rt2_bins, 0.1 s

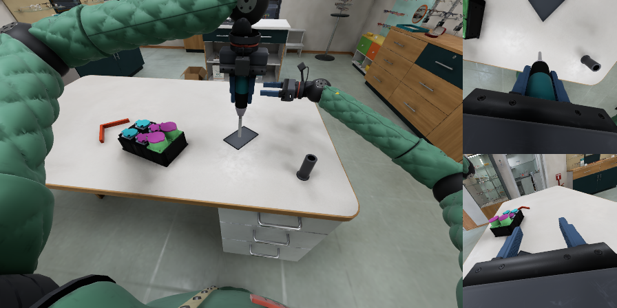R 852 -50 206, 17 98 -9, 98 -18 -1, 70. L 590 32 296, 0 1 -100, -1 -100 -1, 36. Base. Camera 144 8 529, 69 8 -72, 12 -99 0

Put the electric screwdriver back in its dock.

0 128 128 128 128 128 128 92 127 111 128 128 128 128 187 128 128 128
